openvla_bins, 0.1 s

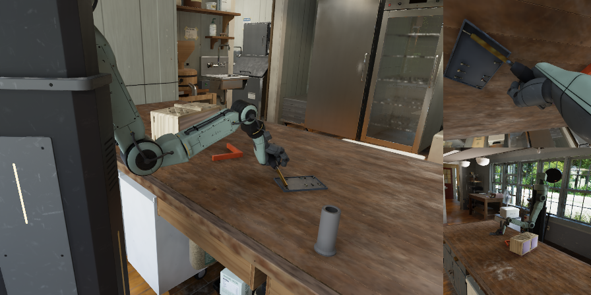R 240 32 1072, 91 16 38, -35 78 52, 0, tips 44 76 123, 27 49 78, 7 48 78, -13 45 71. Base. Camera 425, 2 -95 -32

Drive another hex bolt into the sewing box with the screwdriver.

128 129 128 128 128 128 0 128 128 128 128 128 128 128 128 128 128 128 128 128 128 128
